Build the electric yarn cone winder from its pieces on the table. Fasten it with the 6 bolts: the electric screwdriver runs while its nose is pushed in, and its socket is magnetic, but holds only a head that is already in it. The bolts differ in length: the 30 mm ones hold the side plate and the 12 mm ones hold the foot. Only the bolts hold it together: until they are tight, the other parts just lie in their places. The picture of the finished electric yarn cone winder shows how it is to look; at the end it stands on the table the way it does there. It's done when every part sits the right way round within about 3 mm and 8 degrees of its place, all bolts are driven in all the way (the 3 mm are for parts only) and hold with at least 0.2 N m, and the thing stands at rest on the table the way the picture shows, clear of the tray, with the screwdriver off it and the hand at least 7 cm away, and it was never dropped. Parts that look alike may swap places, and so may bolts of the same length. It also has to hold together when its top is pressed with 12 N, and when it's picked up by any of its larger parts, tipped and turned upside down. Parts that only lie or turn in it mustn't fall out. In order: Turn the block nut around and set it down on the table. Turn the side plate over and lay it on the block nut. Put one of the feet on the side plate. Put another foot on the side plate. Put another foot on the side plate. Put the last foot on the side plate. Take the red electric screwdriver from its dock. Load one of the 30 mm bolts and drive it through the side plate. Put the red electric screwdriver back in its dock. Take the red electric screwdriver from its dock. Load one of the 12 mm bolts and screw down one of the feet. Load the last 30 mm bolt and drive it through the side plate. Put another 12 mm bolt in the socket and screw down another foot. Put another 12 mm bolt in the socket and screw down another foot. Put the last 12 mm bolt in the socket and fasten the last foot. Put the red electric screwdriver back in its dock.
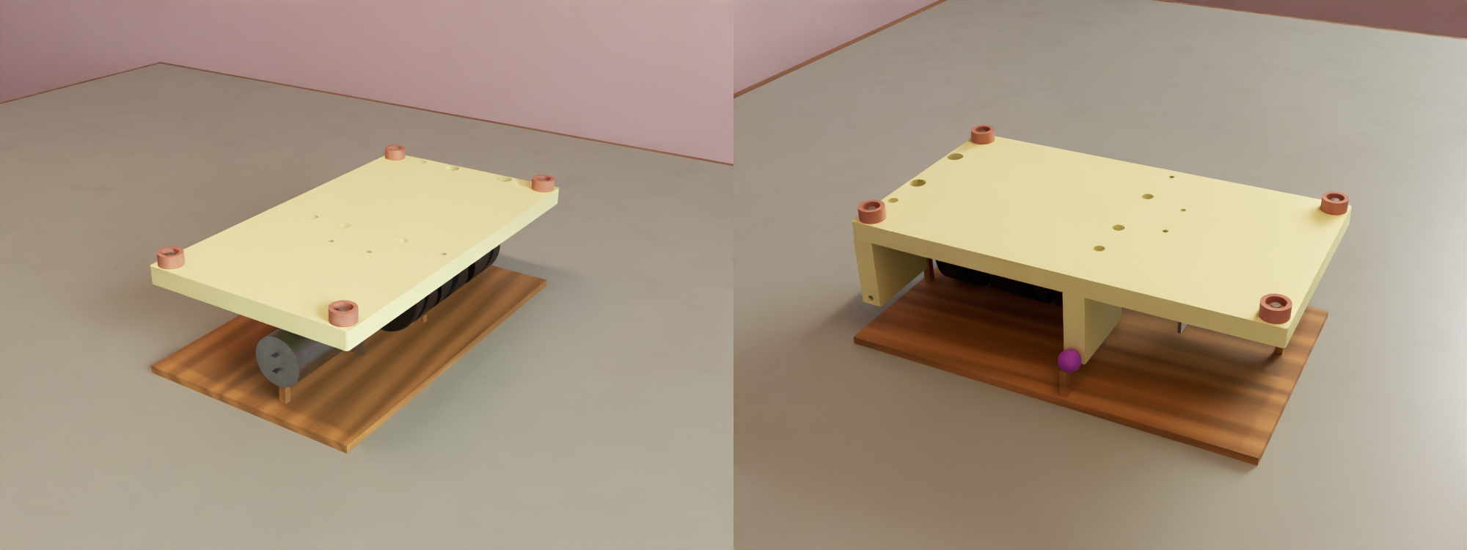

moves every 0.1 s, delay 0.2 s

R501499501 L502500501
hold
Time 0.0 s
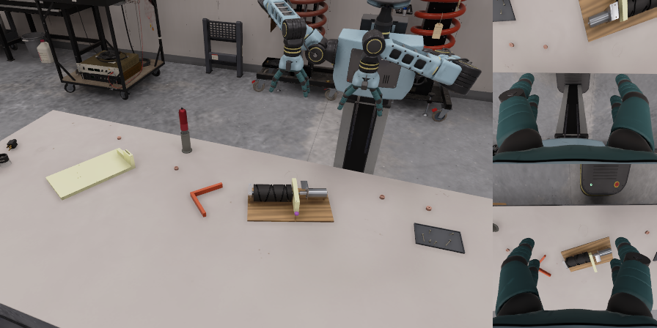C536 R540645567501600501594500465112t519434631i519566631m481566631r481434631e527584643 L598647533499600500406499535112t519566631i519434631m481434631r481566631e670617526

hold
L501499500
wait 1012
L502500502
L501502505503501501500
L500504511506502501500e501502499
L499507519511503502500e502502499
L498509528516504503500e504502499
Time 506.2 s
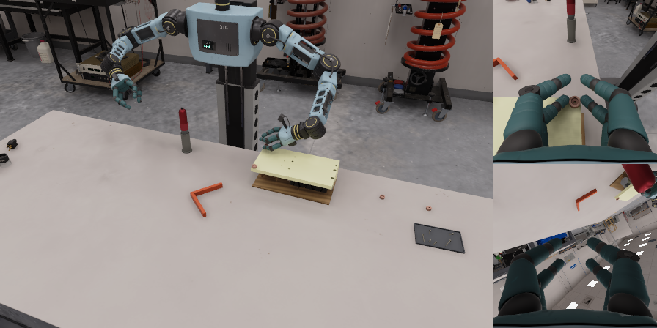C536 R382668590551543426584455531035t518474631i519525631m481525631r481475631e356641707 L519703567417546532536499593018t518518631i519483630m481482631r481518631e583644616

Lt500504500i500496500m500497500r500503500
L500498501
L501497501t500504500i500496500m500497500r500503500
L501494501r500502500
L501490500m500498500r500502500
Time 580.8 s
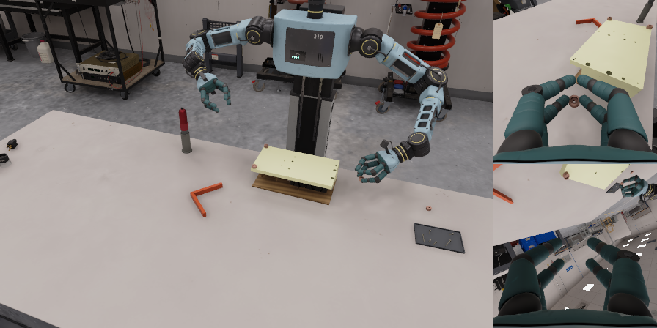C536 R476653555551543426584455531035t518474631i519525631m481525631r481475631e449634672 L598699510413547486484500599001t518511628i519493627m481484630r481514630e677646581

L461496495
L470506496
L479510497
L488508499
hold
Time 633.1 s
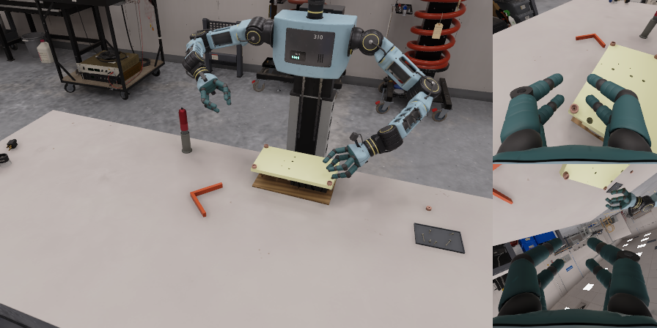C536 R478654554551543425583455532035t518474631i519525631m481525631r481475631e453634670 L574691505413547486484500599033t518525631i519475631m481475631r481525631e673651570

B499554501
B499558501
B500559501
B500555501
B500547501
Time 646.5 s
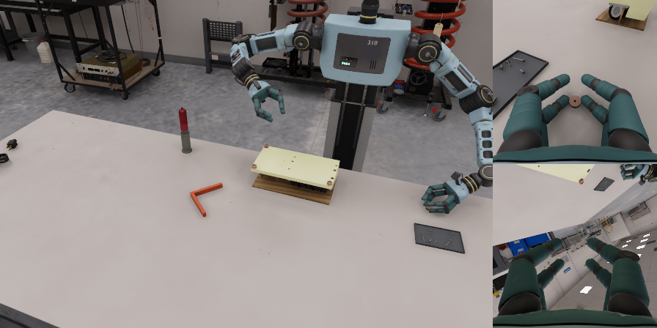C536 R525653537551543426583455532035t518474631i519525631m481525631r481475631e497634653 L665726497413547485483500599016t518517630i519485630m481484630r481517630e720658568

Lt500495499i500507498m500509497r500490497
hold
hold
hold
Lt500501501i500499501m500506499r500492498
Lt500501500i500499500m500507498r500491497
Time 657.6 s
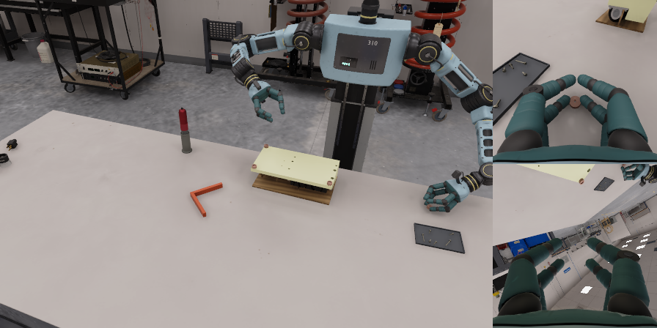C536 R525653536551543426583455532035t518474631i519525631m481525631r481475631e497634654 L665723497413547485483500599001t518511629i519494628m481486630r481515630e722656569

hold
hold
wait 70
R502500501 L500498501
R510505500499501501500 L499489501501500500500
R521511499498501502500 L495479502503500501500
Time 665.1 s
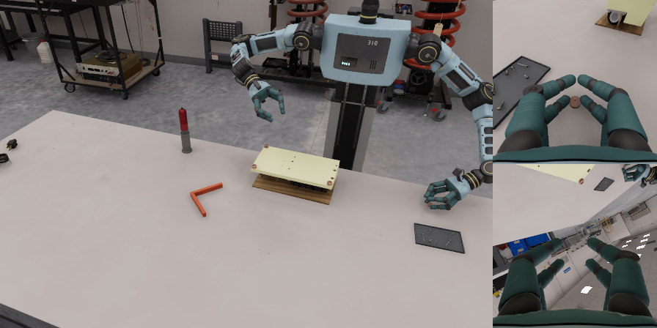C536 R525653536551543426583455532035t518474631i519525631m481525631r481475631e497634654 L665722497413547485483500599001t518511629i519494628m481486630r481515630e723655569

R536520497498502504500 L481469504508499502500
R547527496497503505500 L466464506513498503500e510479493
R554531496497503506500 L455464507518497503500
R557533496496503506500e506532484 L449465508520497503500
R560532495495502506500 L446466509522497503500
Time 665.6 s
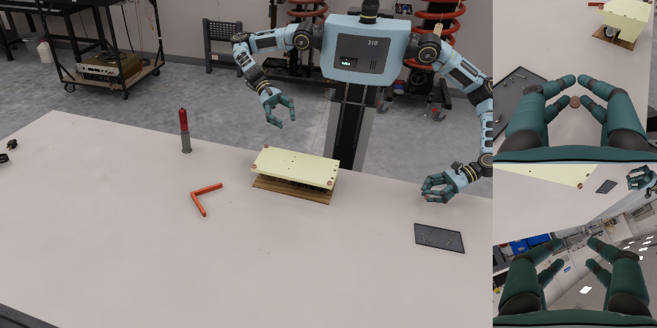C536 R538662535547544423587461530035t518474631i519525631m481525631r481475631e495632651 L656711498412547489482488598001t518511629i519494628m481486630r481515630e726649568

R562531494495502506500 L445466509522497503500
R562529493495503506500 L445466509522497503500
R562529493496504506500 L445467510522497502500
R561528493496504506500 L445468510523497502500
R560529494496505506500 L444469509523497501500
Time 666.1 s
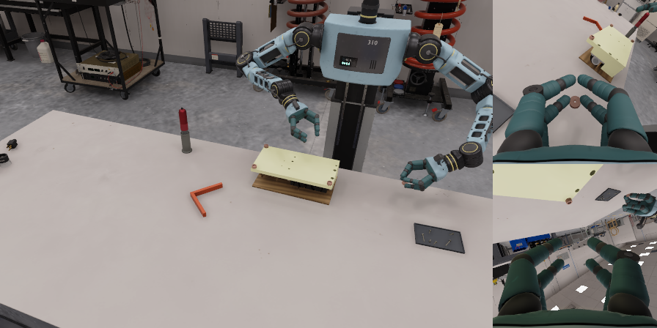C536 R562675532541543419591470530035t518474631i519525631m481525631r481475631e507658645 L635698502411545499478459589001t518511629i519494628m481486630r481515630e724647561

R560530494497504507500 L444468509523497501500
R560531494497504507500e571545494 L444468508522497500500
R560529493497504507500 L443467508522497499500
R557525490497503506500 L444468508522497499500
R546513485498503505500 L452472508519498499500
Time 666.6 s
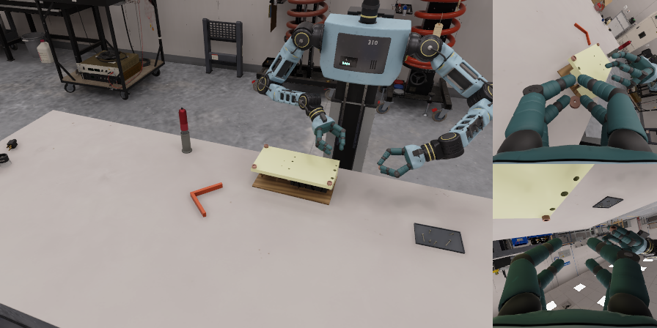C536 R585687529533542415594479526035t518474631i519525631m481525631r481475631e532679642 L612686505410543509475433570001t518511629i519494628m481486630r481515630e716650552

R533501480 L464478507514498499500
R520494480 L478486505509499499500
R510491484
R505494491
R502496496
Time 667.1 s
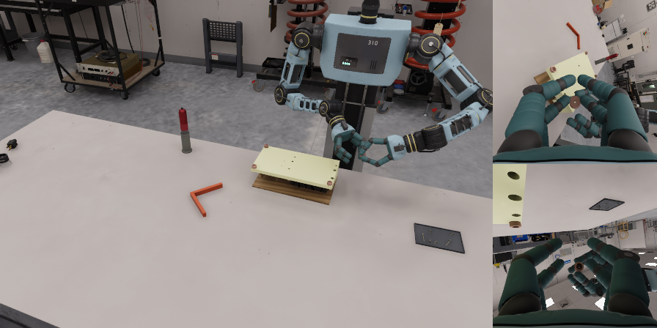C536 R598689521528542414596484524035t518474631i519525631m481525631r481475631e547684635 L599679507411542516473421556001t518511629i519494628m481486630r481515630e708651546

hold
hold
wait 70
Rt500501500i500499500m500499500r500501500
R500497497t500502500i500495499m500495499r500505499
R502493492t500506499i500490498m500490498r500510498
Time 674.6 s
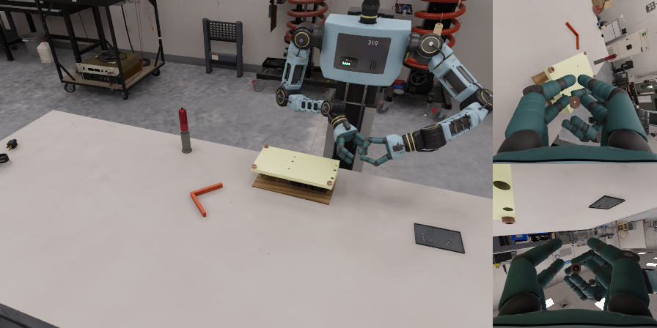C536 R599689520528542414596484524035t518475631i519525631m481525631r481475631e548684633 L599678507411542516473421555001t518511629i519494628m481486630r481515630e708651546

R502491489t500508498i500486496m500487496r500513496
R502491489t500499501i500502501m500503501r500497501
R501493492
Ri500509502
Rt500498500
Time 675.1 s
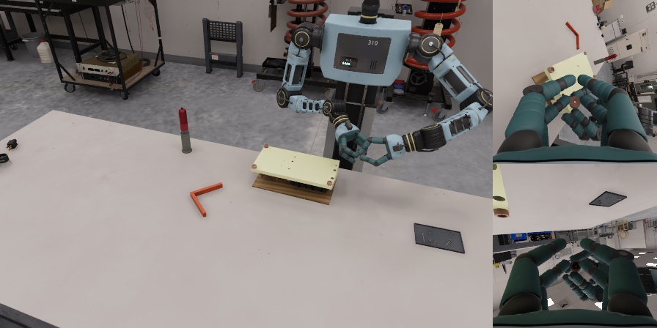C536 R599686516528542414596484524025t518478631i519519630m481520630r481480630e549684628 L599678507411542516473421555001t518511629i519494628m481486630r481515630e708651546

Rt500501500i500501500m500501500r500499500
hold
Rt500503500i500498500m500497500r500503500
Rt500503499i500496499m500496499r500504499
Rt500506498i500491498m500490498r500510498
Rt500509497i500486496m500486496r500514496
hold
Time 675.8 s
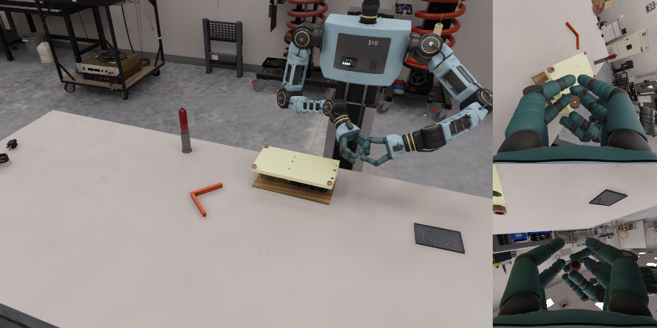C536 R600686516528542414596484524026t518479631i519521631m481521631r481479631e549684628 L599678507411542516473421555001t518511629i519494628m481486630r481515630e708651546

Rt500506499i500491497m500490497r500509497
Rt500497503i500504503m500503502r500496502
Rt500496502i500505503m500500501r500500501
Rt500499500i500500501m500494498r500505499
Rt500505498i500492497m500488496r500511496 Lm500508497
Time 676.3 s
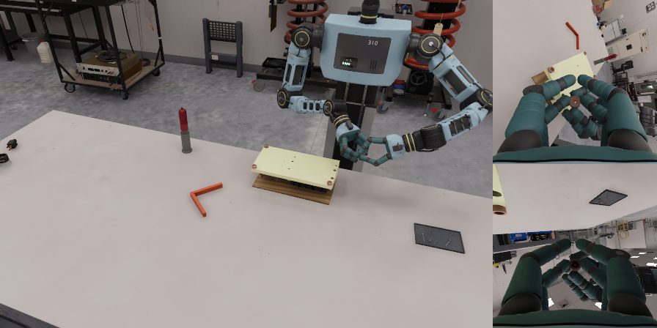C536 R600686516528542414596484524009t518486630i519511629m481517631r481484630e549684628 L599678507410542516473421555001t518511629i519494628m481486630r481515630e708651546

Rr500511496
Rt500505499i500492497m500488496r500512496
Ri500497499m500489496r500511496
Rt500501500m500490497r500510497
Ri500499500m500488496r500511496
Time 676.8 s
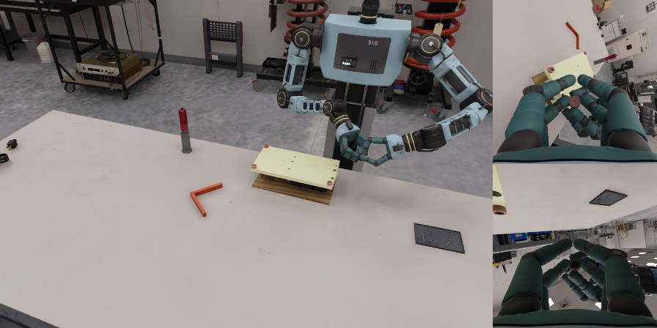C536 R600686516528542414596484524000t518490629i519505627m481515630r481486630e549684628 L599678507410542516473421555001t518511629i519494628m481486630r481515630e708651546

hold
hold
Rt500501499
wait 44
Ri500500499m500489496r500510496
Rt500500501i500501500m500490496
Rt500501500i500499500m500488496r500511496
Ri500499500
hold
Rm500488495
hold
hold
hold
hold
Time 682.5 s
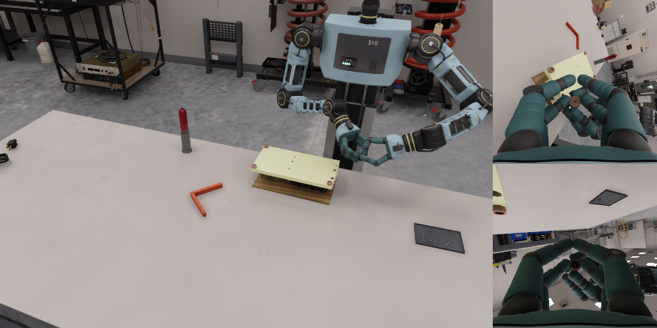C536 R600686516528542414596484524000t518490628i519505627m481515631r481485630e549684628 L599678507410542516473421555001t518511629i519494628m481486630r481515630e708651546

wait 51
Li500499500
Lt500502501i500496501m500504499r500495499
Lt500506501i500490502m500498500r500501500
Lt500509502i500487503m500495501r500504501
Lm500495501r500505500
Lm500495501r500504501
Lt500505501i500494501m500494501r500506501
Lt500504500r500504500
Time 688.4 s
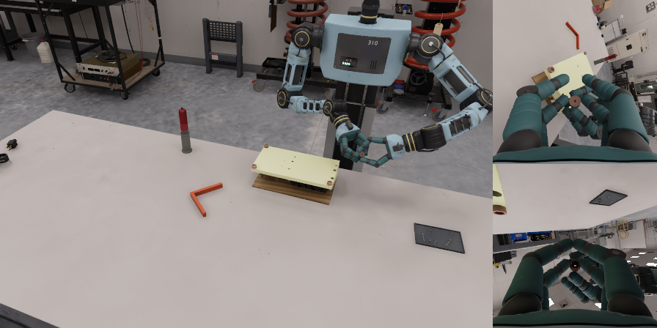C536 R599686516528542414596484524000t518490628i519505627m481515630r481485630e549684628 L599678507411542516473421555021t518519631i519482630m481481631r481519631e708651546

Li500496500m500497500
hold
L499498499t500501500i500498500m500499500r500501500
L501491491e497495494
L502485483t500501500i500498500m500498500r500502500
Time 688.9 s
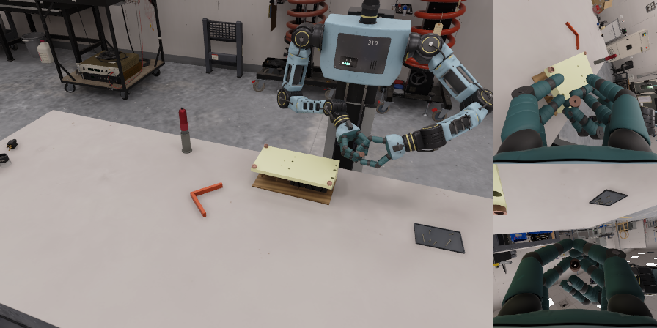C536 R600686516528542414596484524000t518490628i519505627m481515630r481485630e549684628 L599678507411542516473421555031t518524631i519476631m481477631r481524631e707651546

L503480477t500501500i500499500
L502480477m500499500r500501500
L502485484
L501491492
hold
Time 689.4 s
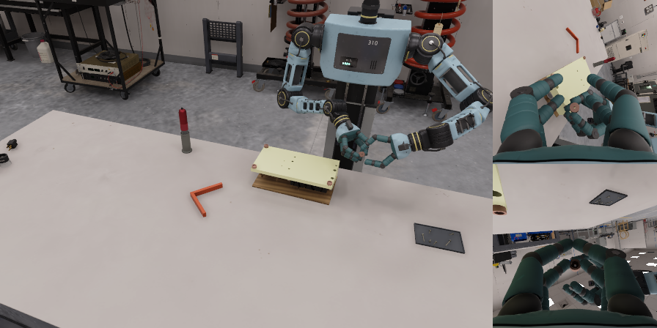C536 R599686516528542414596484524000t518490628i519505627m481515630r481485630e549684628 L600672499411542516473421555033t518525631i519475631m481475631r481525631e705649542

hold
hold
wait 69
R498501505501500498500 L503497498
R496503510504499496500 L508494493
R492503515508499490500 L520492491
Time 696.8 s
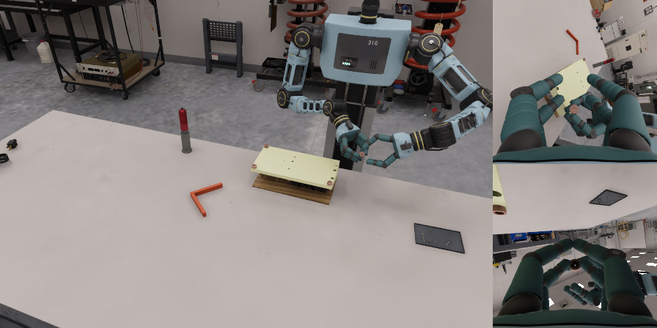C536 R599686516529542414596484524000t518490628i519505627m481515630r481485630e549684628 L600671498410542516473421555033t518525631i519475631m481475631r481525631e705649542

R489500517514499484500 L534493493
R487496516518498479500 L546495497
R486492515520498477500e481495497 L552496500
R485491514521497476500 L555496502
R484490513521497476500 L555496502
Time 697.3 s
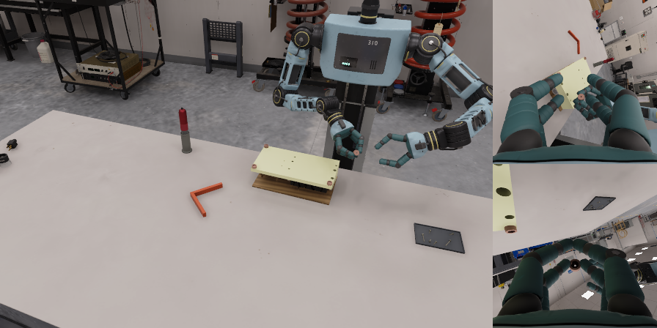C536 R596686522540550423589460520000t518490628i519505627m481515630r481485630e542683630 L613669495410542516473421555033t518525631i519475631m481475631r481525631e712646545

R484490513522498477500 L550497503
R483489512524498478500 L541498503
R484489512526499480500e491496486 L528498503
R484489512527500482500 L515499502
R484490512529501484500
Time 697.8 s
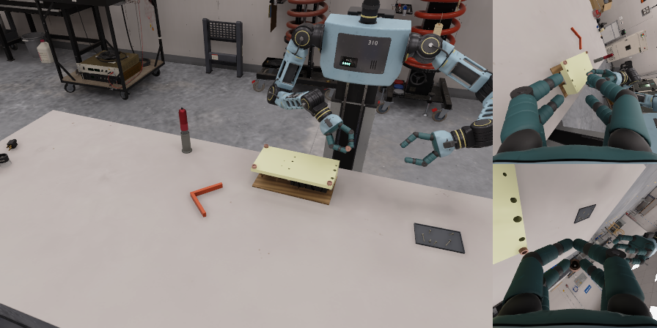C536 R590682527558556441572431504000t518490628i519505627m481515630r481485630e536681627 L632668495410542515473421555033t518525631i519475631m481475631r481525631e722639552

R485491511530501486500
R485493511530501487500
R486494510530501488500
R486495510531501488500
R487496509531501489500
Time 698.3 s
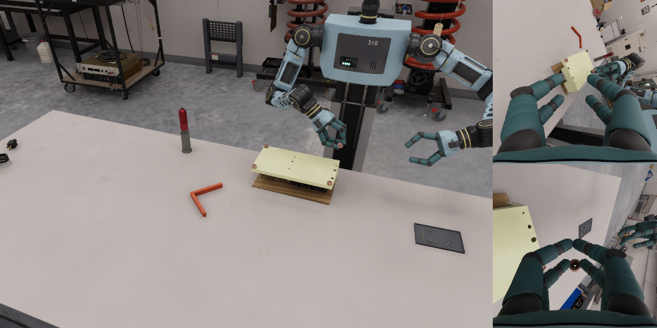C536 R584680531569563464557422473000t518490628i519505627m481515630r481485630e534678619 L634668495410542516473421555033t518525631i519475631m481475631r481525631e722639552

R487497509531501489500m500489496
R488499509531501490500
R490501508531501491500
R491504507531501492500e490487481
R493507506532501493500e484483482
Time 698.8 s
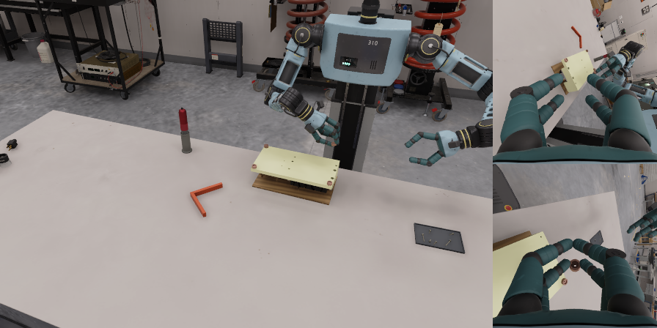C536 R579679534578562490545433441000t518490628i519505627m481515630r481485630e532675611 L634668495410542516473421555033t518525631i519475631m481475631r481525631e722639552

R493511505532501494500e483482482
R495514503532501495500e486482480
R497517502532501498500e491483477
R499520501532500501500e495482474
R501522500532499502500e500482472
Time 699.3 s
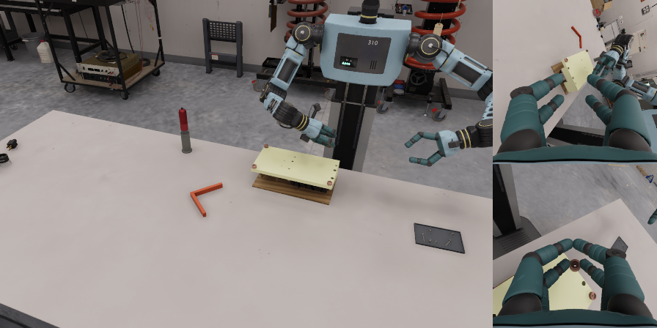C536 R578684536582554515540462417000t518490628i519505627m481515630r481485630e527669603 L634668496411542516473421555033t518525631i519475631m481475631r481525631e722639552

R504526502529499503500e503483474
R507528503523499503500
R509527505516500502500
R510521506
R508514505
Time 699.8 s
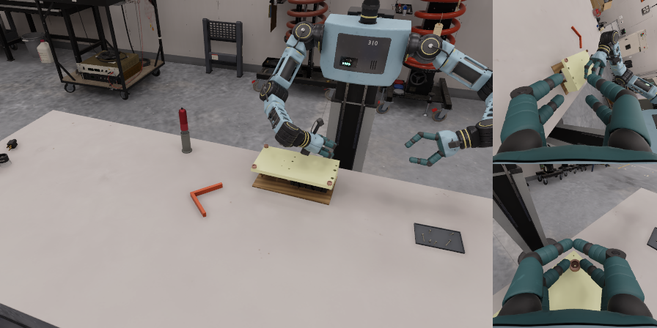C536 R580694537581547536542497409000t518490628i519505627m481515630r481485630e529664594 L634668495411542516473421555033t518525631i519475631m481475631r481525631e722639552

R505507504501500501500
R502503502
hold
hold
hold
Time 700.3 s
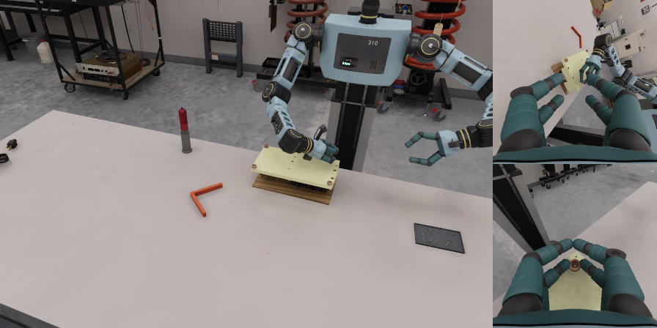C536 R582698538580546537542500409000t518490628i519505627m481515630r481485630e531665594 L634668495410542516473421555033t518525631i519475631m481475631r481525631e722639552

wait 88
R503501503
R513504507
R520508509
R520511509
R515511507
R508508505
